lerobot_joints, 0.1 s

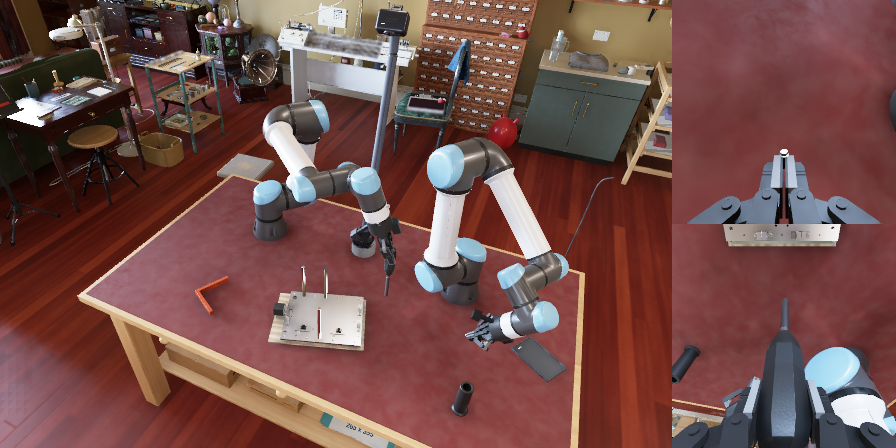R joints 49 18 76 104 73 -60, 344 212 333, -11 32 -94, -94 -34 -1, 32. L joints -56 -3 131 92 80 37, 333 514 93, -18 -57 -80, -97 -3 23, 2. Camera 1371 488 1252, -72 -33 -61, -42 91 2
{"right_j1.pos": 48.5, "right_j2.pos": 18.0, "right_j3.pos": 75.8, "right_j4.pos": 103.9, "right_j5.pos": 72.7, "right_j6.pos": -59.6, "right_grip.pos": 37, "left_j1.pos": -55.8, "left_j2.pos": -2.9, "left_j3.pos": 131.0, "left_j4.pos": 92.1, "left_j5.pos": 80.0, "left_j6.pos": 36.8, "left_grip.pos": 2}

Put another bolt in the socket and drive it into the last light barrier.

{"right_j1.pos": 48.5, "right_j2.pos": 18.0, "right_j3.pos": 75.7, "right_j4.pos": 103.7, "right_j5.pos": 72.7, "right_j6.pos": -59.7, "right_grip.pos": 26, "left_j1.pos": -51.9, "left_j2.pos": -0.8, "left_j3.pos": 129.7, "left_j4.pos": 86.7, "left_j5.pos": 77.5, "left_j6.pos": 32.7, "left_grip.pos": 0}
